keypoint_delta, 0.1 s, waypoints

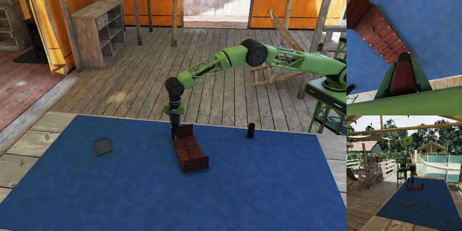R -16 909 1257, -1 100 -3, -98 0 18, 34. Base. Camera 1097, -2 56 83, 100 3 0

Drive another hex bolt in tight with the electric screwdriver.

R498504493470500510534500498 B500500500
